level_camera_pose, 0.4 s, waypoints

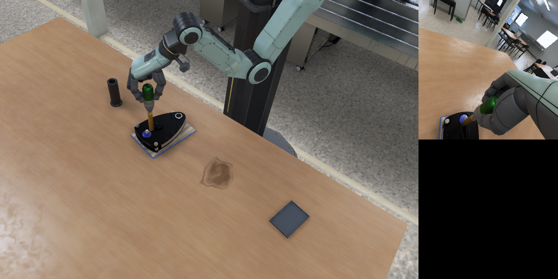R -141 765 798, 1 100 -1, -100 0 -9, 25, tips 21 33 149, 31 77 150, 8 78 149, -14 52 68. Base. Camera 998, 6 77 63, 100 -7 0
R465691449501600499400500491025t500500500i500500500m500500500r500500500 B500500500

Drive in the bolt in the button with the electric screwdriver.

R464692450501600499400500491011t503534488i497480493m499486494r500498500
